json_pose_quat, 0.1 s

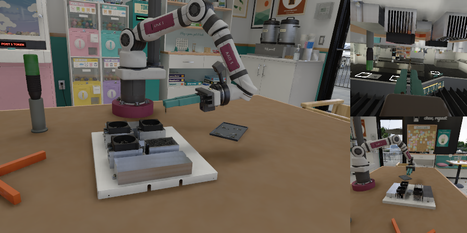R 373 -11 134, -10 -99 -14, 99 -10 1, 6. Camera 949 -277 298, -85 43 -30, 43 90 5
{"arm": {"position": [0.373, -0.011, 0.134], "rotation": [0.443, 0.563, 0.502, -0.484], "gripper": 0.006}}

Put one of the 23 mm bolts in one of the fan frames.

{"arm": {"position": [0.374, -0.019, 0.118], "rotation": [0.448, 0.543, 0.503, -0.502], "gripper": 0.000}}
